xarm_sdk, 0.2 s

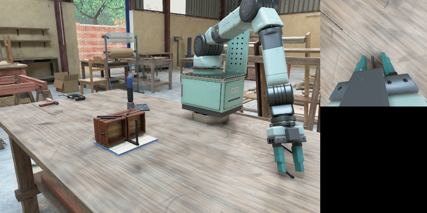R 315 492 29, 30 35 -89, 76 -65 0, 44. Camera 1030 668 389, -68 -69 -26, -71 70 -1
arm.set_servo_cartesian([314.6, 491.9, 29.4, -180.0, -27.3, 49.5])
arm.set_gripper_position(399)

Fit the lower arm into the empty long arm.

arm.set_servo_cartesian([309.8, 490.3, 29.3, -179.9, -17.4, 49.4])
arm.set_gripper_position(372)
